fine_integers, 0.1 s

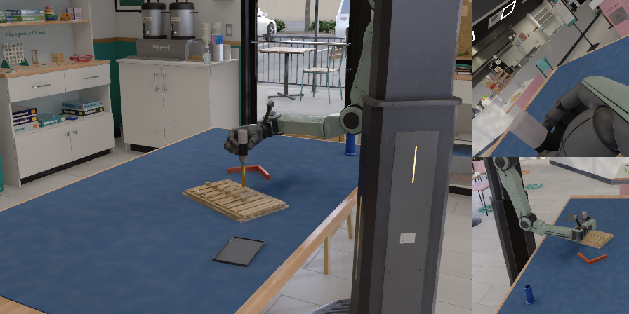R 150 452 173, -98 9 -18, 10 99 -5, 23, tips 18 35 148, 30 77 150, 8 78 149, -14 52 67. Base. Camera -1552 682 637, 95 -12 -28, -12 -99 -1
14958,45235,17321,-1228,-17453,-271,2285,1766,3522,14812,3004,7656,14970,791,7779,14936,-1422,5152,6704,0,0,0

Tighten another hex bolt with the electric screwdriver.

14937,45023,17408,-1232,-17459,-268,755,2497,7433,13206,2834,5620,14193,699,5955,14128,-1425,5155,6697,-25,-1,0
